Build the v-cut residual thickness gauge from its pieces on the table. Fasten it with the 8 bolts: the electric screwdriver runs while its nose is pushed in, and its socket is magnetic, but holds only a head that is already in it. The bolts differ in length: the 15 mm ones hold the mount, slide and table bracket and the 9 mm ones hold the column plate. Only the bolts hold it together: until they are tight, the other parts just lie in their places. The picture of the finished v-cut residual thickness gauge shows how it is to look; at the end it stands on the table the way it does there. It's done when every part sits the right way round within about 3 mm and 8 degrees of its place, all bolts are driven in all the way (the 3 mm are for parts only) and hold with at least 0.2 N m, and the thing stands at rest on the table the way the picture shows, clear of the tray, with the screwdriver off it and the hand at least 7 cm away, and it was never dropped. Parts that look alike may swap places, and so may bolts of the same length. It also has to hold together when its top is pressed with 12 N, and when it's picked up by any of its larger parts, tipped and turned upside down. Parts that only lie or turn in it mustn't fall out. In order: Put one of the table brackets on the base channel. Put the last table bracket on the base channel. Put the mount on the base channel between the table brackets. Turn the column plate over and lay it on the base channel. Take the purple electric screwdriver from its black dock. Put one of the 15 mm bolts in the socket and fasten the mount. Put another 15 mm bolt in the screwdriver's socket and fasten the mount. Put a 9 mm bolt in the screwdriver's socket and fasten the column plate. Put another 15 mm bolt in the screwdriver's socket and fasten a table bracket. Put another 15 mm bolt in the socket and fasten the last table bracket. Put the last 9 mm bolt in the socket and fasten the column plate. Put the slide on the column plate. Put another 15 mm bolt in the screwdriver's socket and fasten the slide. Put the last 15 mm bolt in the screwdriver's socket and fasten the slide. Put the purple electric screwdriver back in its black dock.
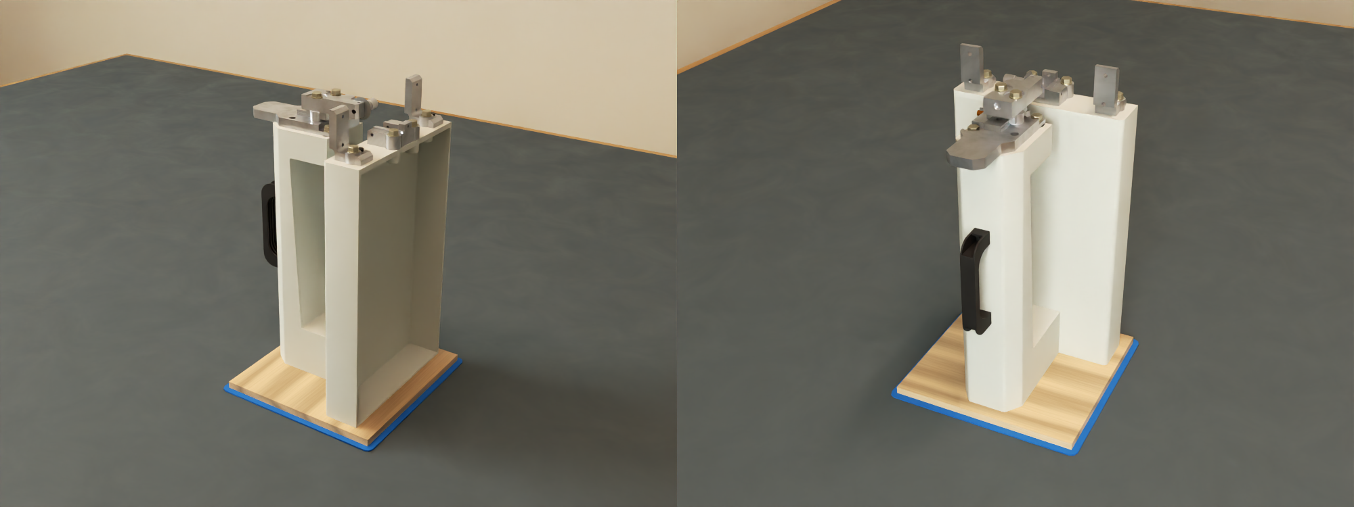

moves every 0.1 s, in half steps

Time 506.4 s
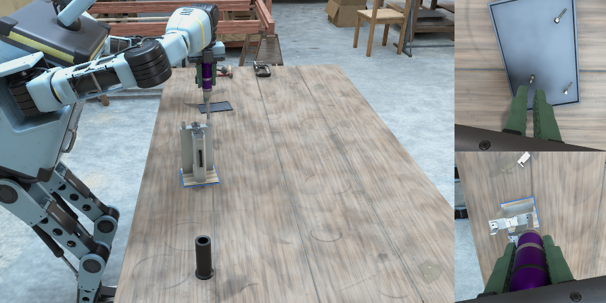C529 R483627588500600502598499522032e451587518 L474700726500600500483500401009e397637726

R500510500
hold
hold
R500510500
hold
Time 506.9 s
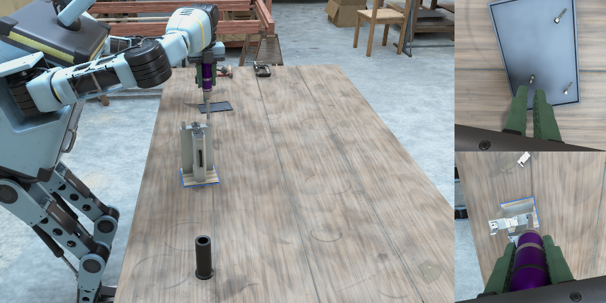C529 R483628588500600502598499522032e451587518 L474700726500600500483500401009e397637726

hold
R500510500
hold
R500512500
hold
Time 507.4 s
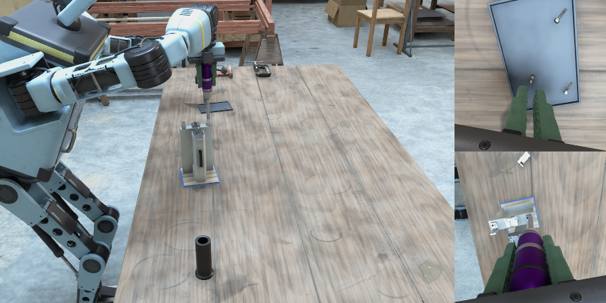C529 R483628588500600502598499522032e451587518 L474700726500600500483500401009e397637726

hold
hold
hold
hold
hold
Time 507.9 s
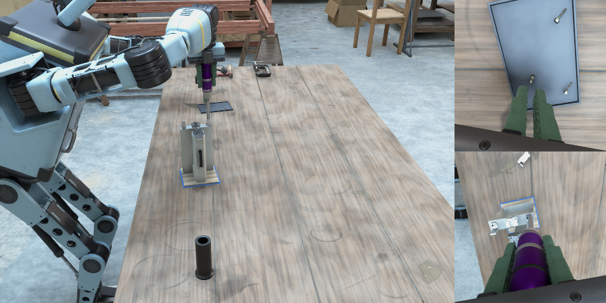C529 R483628588500600502598499522032e451587518 L474700726500600500483500401009e397637726

hold
hold
hold
hold
hold
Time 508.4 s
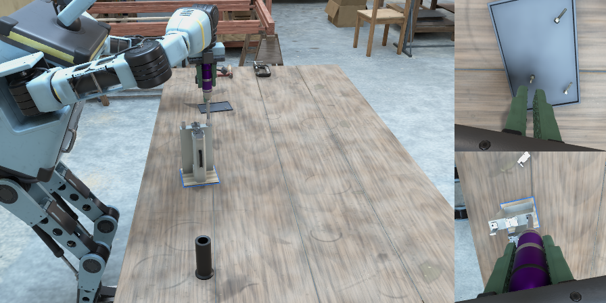C529 R483628588500600502598499522032e451587518 L474700726500600500483500401009e397637726

R500510500
hold
hold
hold
hold
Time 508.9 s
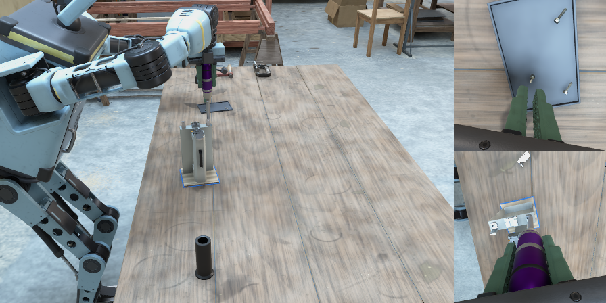C529 R483628588500600502598499522032e451587518 L474700726500600500483500401009e397637726

hold
hold
hold
hold
hold
